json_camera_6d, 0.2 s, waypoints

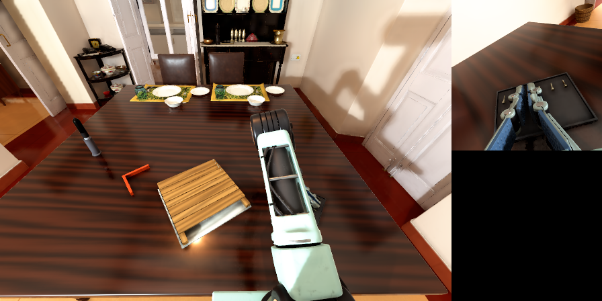R 383 223 759, 70 71 -6, -59 53 -61, 6. Base. Camera 689, 0 -76 -66
{"arm": {"position": [0.383, 0.223, 0.759], "rotation": [0.399, -0.464, -0.791, -0.591, 0.529, -0.609], "gripper": 0.006}, "base": [0.000, 0.000, 0.000]}

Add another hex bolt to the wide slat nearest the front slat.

{"arm": {"position": [0.383, 0.216, 0.753], "rotation": [0.401, -0.463, -0.790, -0.591, 0.528, -0.610], "gripper": 0.000}, "base": [0.000, 0.000, 0.000]}
